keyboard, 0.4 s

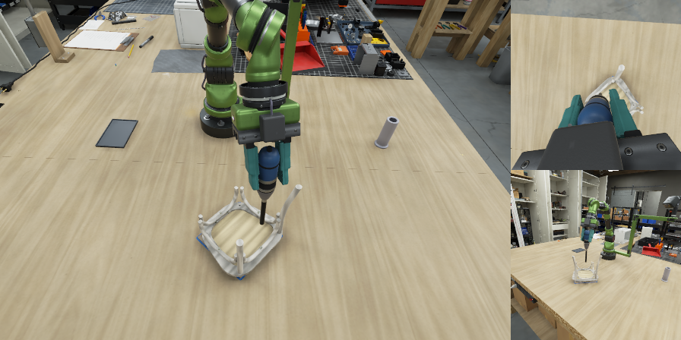R 33 347 304, 10 92 -37, -97 0 -25, 39. Camera 656, 3 73 68, 100 -3 0

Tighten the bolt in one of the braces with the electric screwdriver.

> d1 f75 x10
